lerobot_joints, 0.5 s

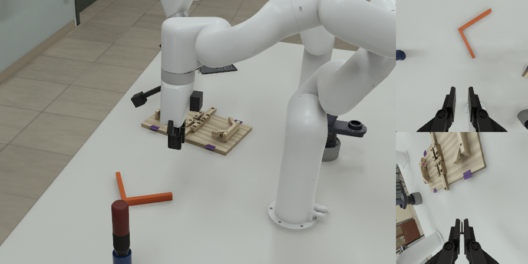R joints -4 23 0 108 23 83 -67, 477 -262 123, -48 42 -77, 63 -44 -63, 6. L joints -5 -34 -8 147 -5 67 -9, 353 405 230, 0 0 -100, 0 -100 0, 22. Camera 65 1464 896, 19 -84 -51, -97 -24 4
{"right_j1.pos": -3.8, "right_j2.pos": 22.7, "right_j3.pos": 0.4, "right_j4.pos": 107.6, "right_j5.pos": 23.2, "right_j6.pos": 83.3, "right_j7.pos": -66.7, "right_grip.pos": 7, "left_j1.pos": -4.6, "left_j2.pos": -34.3, "left_j3.pos": -8.4, "left_j4.pos": 147.1, "left_j5.pos": -5.3, "left_j6.pos": 66.9, "left_j7.pos": -9.5, "left_grip.pos": 25}

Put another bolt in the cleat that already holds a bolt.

{"right_j1.pos": 12.2, "right_j2.pos": 19.5, "right_j3.pos": 2.2, "right_j4.pos": 111.1, "right_j5.pos": 22.3, "right_j6.pos": 74.0, "right_j7.pos": -15.6, "right_grip.pos": 0, "left_j1.pos": -4.6, "left_j2.pos": -34.3, "left_j3.pos": -8.4, "left_j4.pos": 147.1, "left_j5.pos": -5.3, "left_j6.pos": 66.9, "left_j7.pos": -9.5, "left_grip.pos": 25}
